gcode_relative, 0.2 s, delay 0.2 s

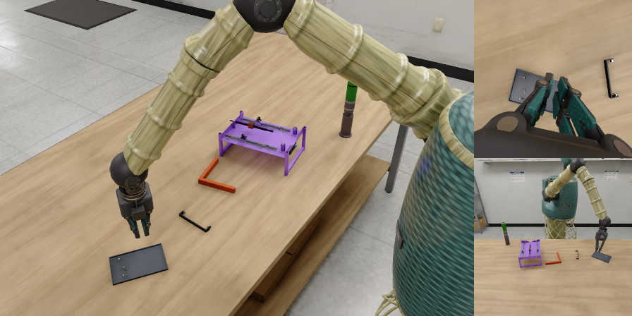R 821 -119 98, 11 -15 -98, -87 -49 -2, 12. Base. Camera 414 646 946, 14 -78 -61, -99 -15 -3

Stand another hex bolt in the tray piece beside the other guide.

G91 G1 X15.6 Y19.4 Z-15.8 A-2.2 B-0.9 C5.8 S16.9
